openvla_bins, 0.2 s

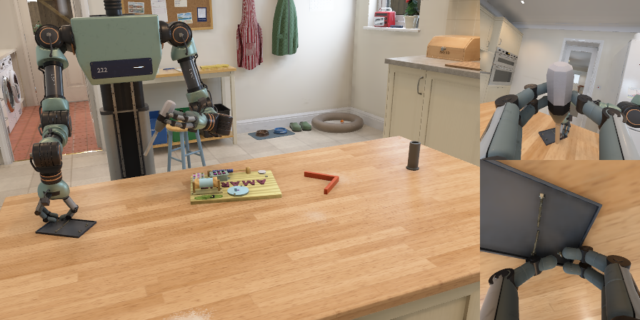R -571 190 1342, -6 88 46, -99 0 -12, 7, tips 0 -13 129, 12 11 131, -12 11 130. L -237 -143 1368, -74 -7 -67, -59 -41 69, 27, tips 0 22 144, 12 -23 146, -12 -22 146. Base. Camera 617, -4 -94 -34

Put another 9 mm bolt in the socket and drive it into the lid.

128 129 128 128 128 128 0 128 132 128 128 124 128 128 124 128 128 128 128 128 128 128 25 128 128 128 128 128 128 128 128 128 128 128 128
